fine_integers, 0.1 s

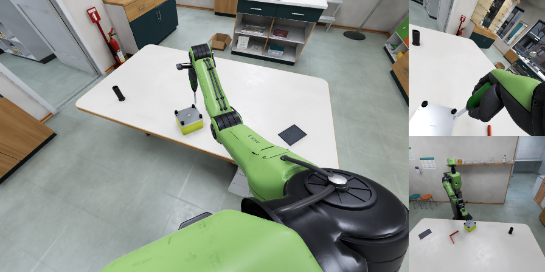R 730 -219 1030, 1 1 -100, 98 -17 0, 28, tips 15 24 124, 24 66 125, 6 67 126, -10 43 56. Base. Head -22 56. Camera 117 -27 1505, 52 -21 -83, -38 -93 0
73045,-21861,102987,-24015,-20154,-196,2792,1524,2358,12407,2439,6593,12514,628,6708,12562,-988,4276,5556,0,0,0,-3855,9772

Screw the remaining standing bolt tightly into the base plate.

73109,-22007,102372,-24007,-20161,-211,1291,1839,5566,11298,2109,4952,11977,548,5138,11959,-985,4256,5594,-3,0,1,-3847,9745
